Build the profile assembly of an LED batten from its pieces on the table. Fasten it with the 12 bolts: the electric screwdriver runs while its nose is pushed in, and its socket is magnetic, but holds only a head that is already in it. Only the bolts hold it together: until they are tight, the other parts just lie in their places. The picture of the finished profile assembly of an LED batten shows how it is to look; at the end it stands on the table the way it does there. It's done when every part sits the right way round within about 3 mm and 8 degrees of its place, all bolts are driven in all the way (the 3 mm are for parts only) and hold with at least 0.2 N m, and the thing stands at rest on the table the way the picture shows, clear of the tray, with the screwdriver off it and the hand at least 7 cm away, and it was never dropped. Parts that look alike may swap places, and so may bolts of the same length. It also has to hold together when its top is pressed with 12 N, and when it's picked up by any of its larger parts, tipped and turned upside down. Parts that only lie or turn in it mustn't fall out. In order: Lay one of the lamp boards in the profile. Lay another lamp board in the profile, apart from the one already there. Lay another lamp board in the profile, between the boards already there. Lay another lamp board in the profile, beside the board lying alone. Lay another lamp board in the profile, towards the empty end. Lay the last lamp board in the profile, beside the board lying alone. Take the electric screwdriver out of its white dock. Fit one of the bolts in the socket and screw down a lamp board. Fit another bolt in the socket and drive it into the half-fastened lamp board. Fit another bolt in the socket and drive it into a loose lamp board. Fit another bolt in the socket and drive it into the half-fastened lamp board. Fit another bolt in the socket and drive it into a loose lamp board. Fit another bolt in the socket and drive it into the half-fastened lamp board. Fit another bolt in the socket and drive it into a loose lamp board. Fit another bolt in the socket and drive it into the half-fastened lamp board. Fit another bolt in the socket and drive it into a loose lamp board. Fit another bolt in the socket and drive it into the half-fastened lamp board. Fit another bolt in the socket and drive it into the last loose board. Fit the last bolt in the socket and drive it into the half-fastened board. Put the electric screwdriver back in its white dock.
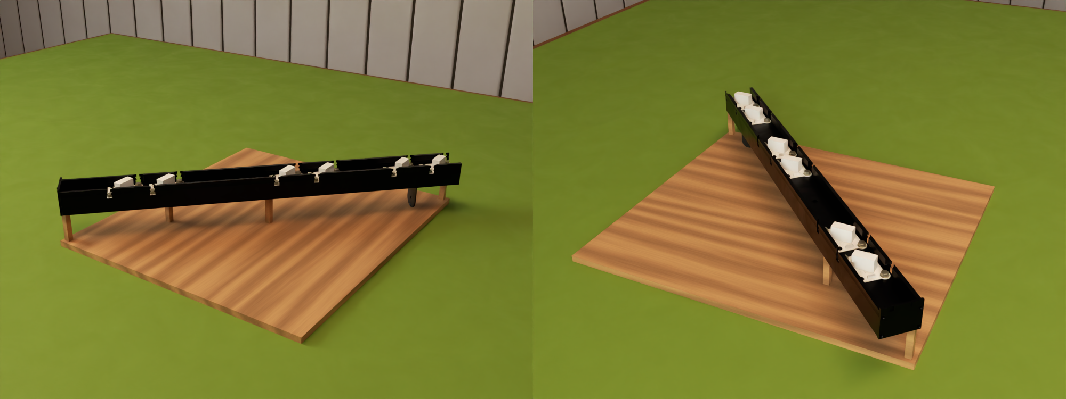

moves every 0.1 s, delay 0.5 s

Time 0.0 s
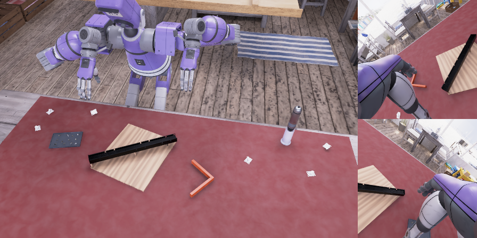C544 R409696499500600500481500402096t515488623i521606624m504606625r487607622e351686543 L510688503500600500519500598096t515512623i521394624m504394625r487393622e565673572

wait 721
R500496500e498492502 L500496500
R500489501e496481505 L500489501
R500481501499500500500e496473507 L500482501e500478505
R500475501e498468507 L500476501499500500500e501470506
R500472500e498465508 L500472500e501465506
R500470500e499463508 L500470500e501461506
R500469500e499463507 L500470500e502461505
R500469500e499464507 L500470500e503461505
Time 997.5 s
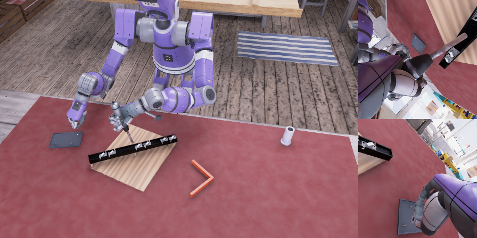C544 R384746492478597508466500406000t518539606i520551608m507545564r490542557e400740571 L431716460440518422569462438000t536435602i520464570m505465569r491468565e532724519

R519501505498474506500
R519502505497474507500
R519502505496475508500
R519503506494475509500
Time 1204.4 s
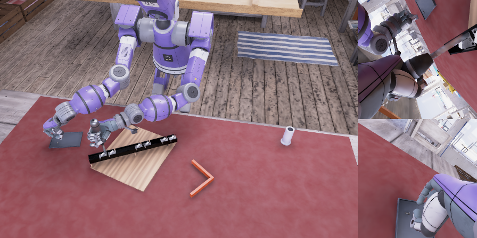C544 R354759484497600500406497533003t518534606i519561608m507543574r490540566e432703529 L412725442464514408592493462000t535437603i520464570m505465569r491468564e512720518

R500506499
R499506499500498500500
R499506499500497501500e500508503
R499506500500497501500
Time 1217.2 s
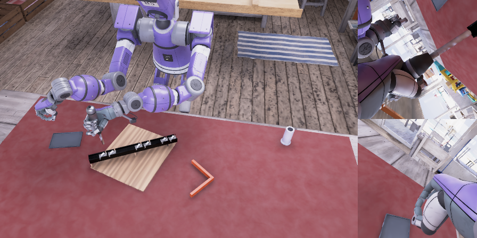C544 R354729484494600500402494520000t517539607i519552608m507545564r490542558e423714535 L413706441463513408592493462000t536437603i520464570m506465569r491468564e517706511

R498496497501498500500 Lm500492488
R497494495503495499500
R497491492504493499500e488491498
R496488489504491500500
R497485486505489500500e484484498
R500482482507485499500e482479498
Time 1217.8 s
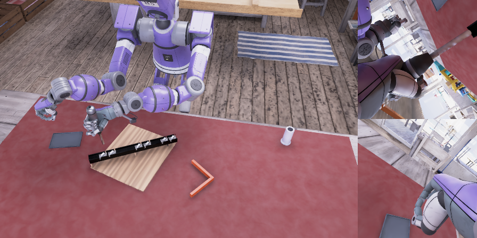C544 R354729484494600500402494520000t517539607i519552608m507545564r490542558e422713535 L413706441463513408592493462000t536437603i520464570m506465569r491468564e517706511

R503482479509481500500e484477497
R509484477510478501500e488479497
R513485476511475502500e491482497
R516487476511471503500e493489499
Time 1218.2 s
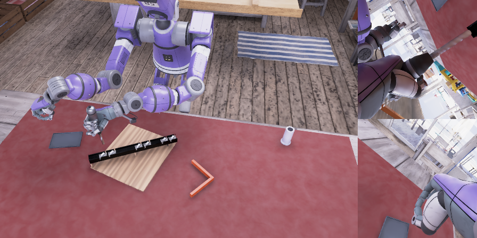C544 R353725481494600506401494510000t517539607i519552608m507545564r490542558e418709534 L413706441463513408592493462000t536437603i520464570m506465569r491468564e517706511

R517490477511465504500e492500503 Li501492486
R516491480511459506500e488510508
R516494484509456508500e482519513
R517495487507455510500e476522519
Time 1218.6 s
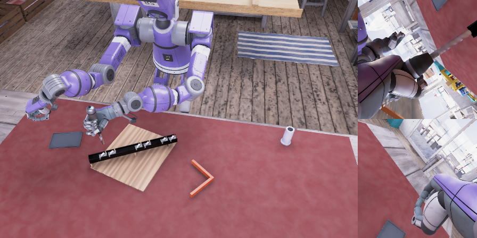C544 R354718472491598517402494482000t517539607i519552608m507545564r490542558e411699533 L413706441463513408592493462000t536437603i520464570m506465569r491468564e517706511

R520496491506454512500e472522523
R523498495504453512500e469519527
R529501498502452513500e466517532
R536504502500451514500e465515537
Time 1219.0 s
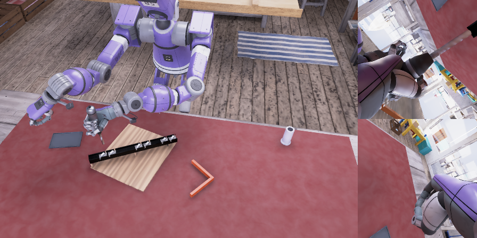C544 R360713463472593526425495435000t517539607i519552608m507545564r490542558e407698534 L413706441463513408592493462000t536437603i520464570m506465569r491468564e517706511

R545509507497449515500e465514542
R552514514494448515500e466513548
R557519523491450514500e469511551
R557521530489454511500
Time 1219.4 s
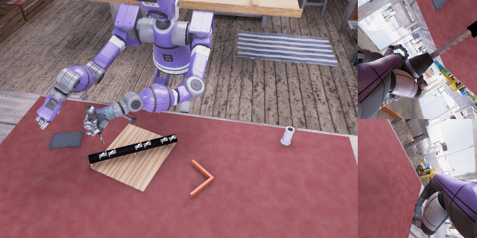C544 R367710458444583505485495401000t517539607i519552608m507545564r490542558e396707543 L413706441463513408592493462000t536437603i520464570m506465569r491468564e517706511

R553520535488460508500
R550520539488465506500
R546519542488469504500
R538516543489475502500
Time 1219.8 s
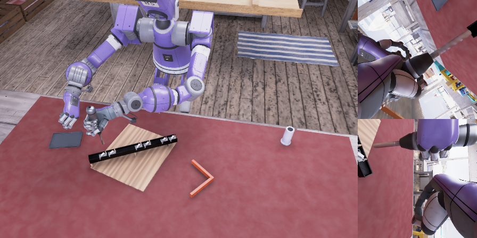C544 R385713459440567457557498418000t517539607i519551608m507545564r490542558e381713561 L413706441463513408592493462000t536437603i520464570m506465569r491468564e517706511

R530513541490480501500
R525511537491485501500t501503498
R519508532492489500500
R514506527494492500500
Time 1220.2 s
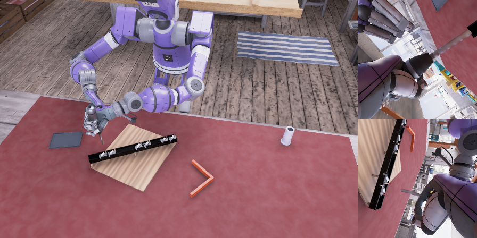C544 R410722472470549418594500466000t517540607i519551608m507545564r490542558e371715582 L413706441463513408592493462000t536437603i520464570m506465569r491468564e517706511

R510504521496495500500
R507503515497497500500
R504502510497498500500
R502502507
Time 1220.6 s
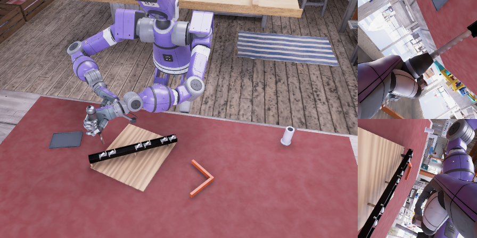C544 R424727489496534406600500495000t517540607i519551608m507545564r490542558e366710598 L413706441463513408592493462000t536437603i520464570m506465569r491468564e517706511

R502501504
R501500502 Lm499492488
hold
hold
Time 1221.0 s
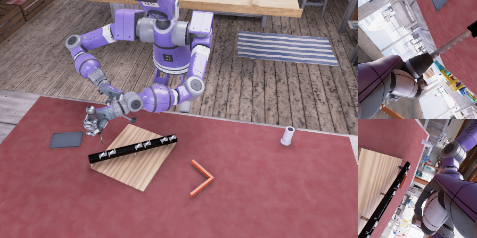C544 R429729498504528404600500504000t517539606i519551608m507545564r490542558e363704604 L413706441463513408592493462000t536437603i520464570m506465569r491468564e517706511

Lm500492488
hold
hold
R501504500
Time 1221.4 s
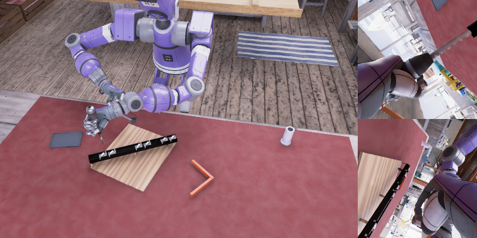C544 R429730500504526404600500505000t517539606i519551608m507545564r490542558e363703605 L413706441463513408592493462000t536437603i520464570m505465569r491468564e517706511

R501512500
R500523500e507519504
R500536499499499500500e517539510 Lm501492488
R500539499
R500530500
R500518500
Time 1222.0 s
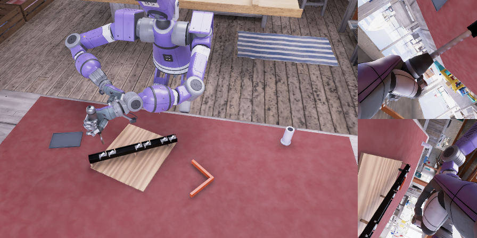C544 R430731500504526404600500505000t517539606i519551608m507545564r490542558e363703605 L413706441463513408592493462000t536437603i520464570m505465569r491468564e517706511

hold
hold
hold
Li502492486
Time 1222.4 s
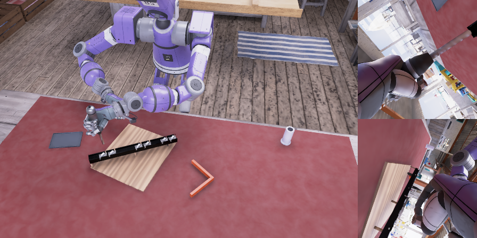C544 R430746500506525403600500506000t517539606i519551608m507545564r490542558e369717608 L413706441463513408592493462000t536437603i520464570m506465569r491468564e517706511

hold
hold
L501499503501501500500
L502499510501504500500m500492488
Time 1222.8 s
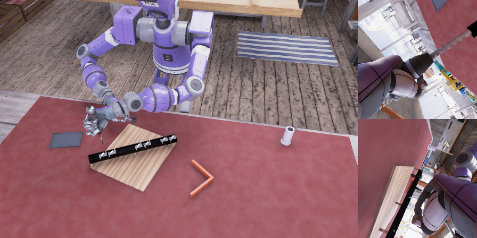C544 R430748500505525403600500506000t517539606i519551608m507545564r490542558e372722610 L413706441463513408592493462000t536437603i520464570m506465569r491468564e517706511

L504500520501509500500e519498496
Rt501504498 L508500532500515500500
L511501541500519499500
L513502545501521499500e536488495
L512502544502521499500
L511502545502521500500
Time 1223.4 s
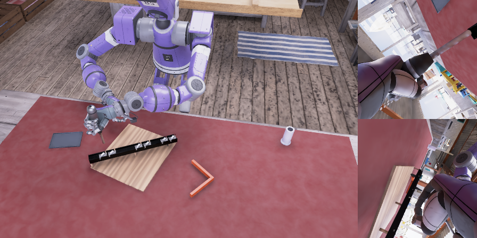C544 R430748500505525403600500506000t517539606i519551608m507545564r490542558e372722610 L413706443460513409591493459000t536437603i520464570m506465569r491468564e519706511

L511504540503520502500
L512512531506517504500
L511517518509512506500m499492487
L508522506512506507500
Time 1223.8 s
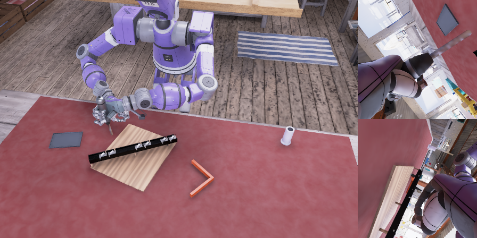C544 R430748500505525403600500506000t517540606i519551608m507545564r490542558e372722610 L417707460438513422578493437000t536437603i520464570m506465569r491468564e533702508

L505525498513503507500
L504524494512501507500i501492486
L503521495511500506500m500492488e493518513
L502514496508500504500r499488490
